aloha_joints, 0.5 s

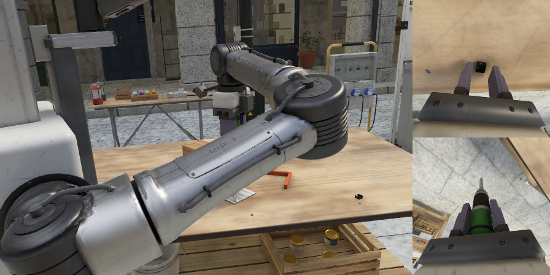R joints 105 9 -83 90 105 -100 -35, 468 53 384, 0 -1 -100, 88 47 0, 33. L joints 74 132 -129 134 52 -45 70, 48 522 34, 5 6 -100, 81 -58 0, 32. Torso joints 296. Base. Camera 30 -618 629, 45 84 -30, 87 -49 -6
[1.283, 2.301, -2.246, 2.337, 0.903, -0.789, 1.216, 0.34, 1.834, 0.153, -1.443, 1.570, 1.837, -1.741, -0.603, 0.35, 0.296, 0.000, 0.000, 0.000]

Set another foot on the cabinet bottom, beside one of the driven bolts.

[1.319, 2.275, -2.307, 2.308, 0.861, -0.774, 1.242, 0.34, 1.835, 0.152, -1.442, 1.568, 1.837, -1.742, -0.604, 0.01, 0.296, 0.000, 0.000, 0.000]
